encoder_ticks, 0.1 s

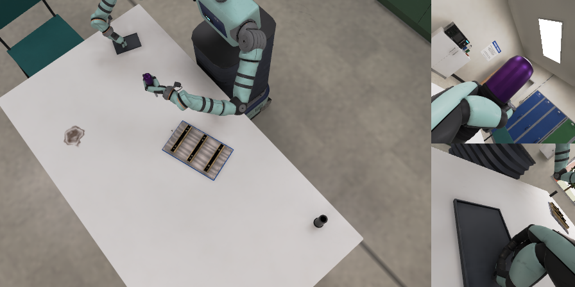R joints 78 67 -116 59 -42 80 24, 462 -413 0, 0 0 -100, -29 96 0, 0, tips 15 33 90, 16 44 91, 6 37 56. L joints 47 35 -12 101 116 -43 63, 543 61 399, -24 -95 20, -97 24 -3, 0, tips 30 -53 87, 16 -28 65, 5 -26 63. Torso joints 221. Base. Camera 829 980 1909, -19 -29 -94, -76 64 -5
2930,2810,733,2715,1573,2960,2318,0,15,33,90,16,44,91,6,37,56,2580,2447,1909,3201,3373,1555,2769,0,30,-53,87,16,-28,65,5,-26,63,221,0,0,2048

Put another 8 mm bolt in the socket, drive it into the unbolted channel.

2937,2829,739,2744,1576,2941,2321,0,15,35,89,16,43,90,6,37,57,2588,2449,1906,3196,3367,1556,2772,0,28,-63,80,17,-37,41,5,-39,47,221,0,0,2048
